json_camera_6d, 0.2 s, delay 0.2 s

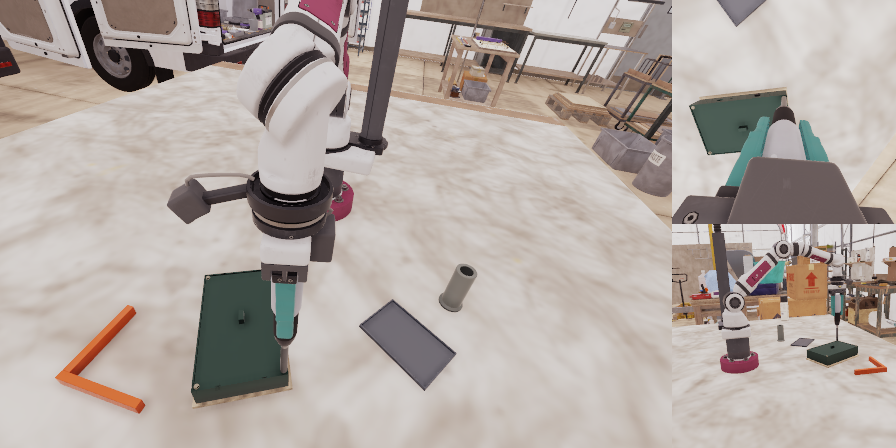R -56 100 357, -12 77 62, 2 63 -78, 34. Camera 1258, 10 -78 -62
{"arm": {"position": [-0.056, 0.100, 0.357], "rotation": [0.993, 0.076, 0.091, 0.023, 0.628, -0.778], "gripper": 0.034}}

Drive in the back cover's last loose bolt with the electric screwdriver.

{"arm": {"position": [-0.065, 0.099, 0.356], "rotation": [0.998, 0.028, 0.052, 0.023, 0.625, -0.781], "gripper": 0.000}}
